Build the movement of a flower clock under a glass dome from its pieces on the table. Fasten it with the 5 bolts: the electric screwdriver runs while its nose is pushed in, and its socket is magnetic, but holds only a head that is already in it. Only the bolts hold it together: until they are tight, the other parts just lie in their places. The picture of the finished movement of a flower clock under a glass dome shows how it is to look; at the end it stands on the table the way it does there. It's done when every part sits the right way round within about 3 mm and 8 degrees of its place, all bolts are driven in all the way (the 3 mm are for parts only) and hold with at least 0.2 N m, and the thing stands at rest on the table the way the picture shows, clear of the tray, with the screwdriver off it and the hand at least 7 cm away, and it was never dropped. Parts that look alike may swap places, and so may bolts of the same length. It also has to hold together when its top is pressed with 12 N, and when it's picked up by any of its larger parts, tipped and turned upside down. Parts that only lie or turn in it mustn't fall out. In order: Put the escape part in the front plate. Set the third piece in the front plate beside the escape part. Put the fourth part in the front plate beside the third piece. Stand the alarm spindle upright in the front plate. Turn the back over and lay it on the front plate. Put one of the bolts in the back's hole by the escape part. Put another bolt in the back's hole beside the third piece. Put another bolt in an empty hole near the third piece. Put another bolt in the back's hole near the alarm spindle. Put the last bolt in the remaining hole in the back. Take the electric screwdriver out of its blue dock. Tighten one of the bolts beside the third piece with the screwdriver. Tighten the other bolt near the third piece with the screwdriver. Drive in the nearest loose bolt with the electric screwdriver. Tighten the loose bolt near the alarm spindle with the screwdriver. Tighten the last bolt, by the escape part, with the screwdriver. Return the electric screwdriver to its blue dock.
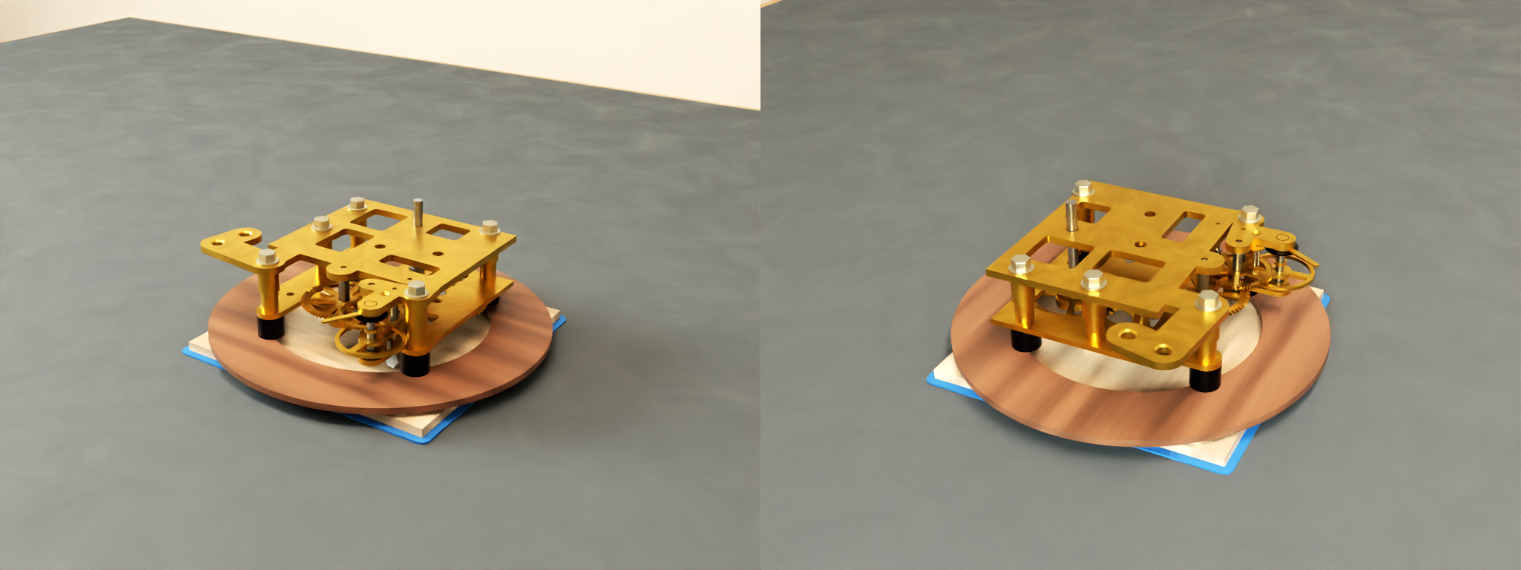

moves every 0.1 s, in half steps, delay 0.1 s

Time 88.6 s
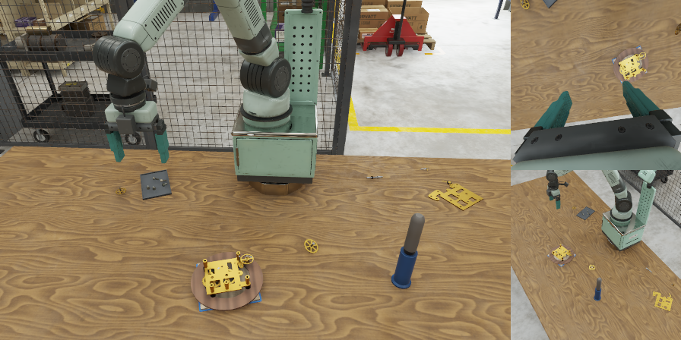C535 R430620430500600500599500490094e475527489

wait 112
R506502500
R514504497
R528506494
R541508492
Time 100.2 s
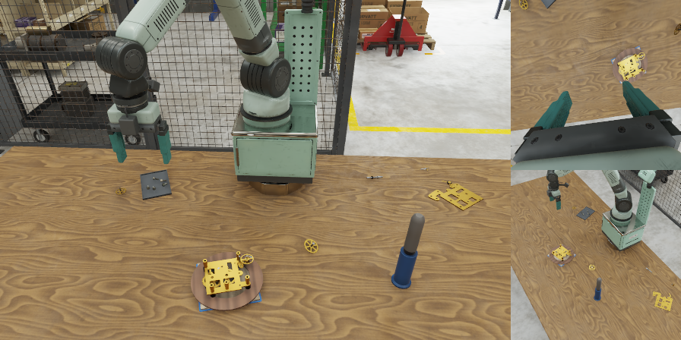C535 R433621430500600500599500490094e476526489

R556512491
R571516488
R586518486
R595520486500500500470
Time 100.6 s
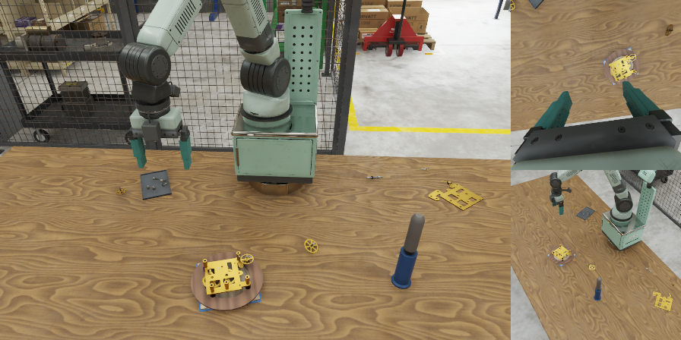C535 R445624428500600500599500490094e480525489

R603522488
R606526491
R605526495
R610526498
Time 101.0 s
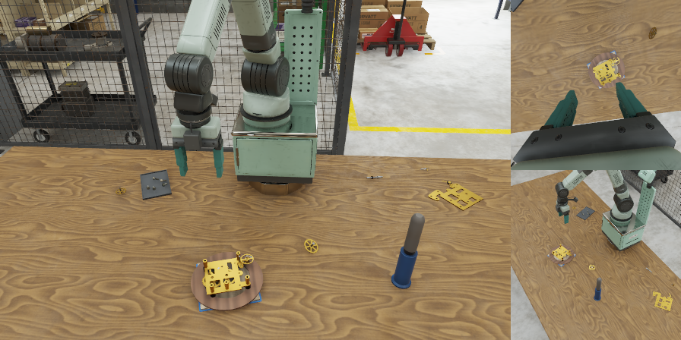C535 R469629426500600500599500490064e489523489

R606524503
R605526507
R605526510
R602526513
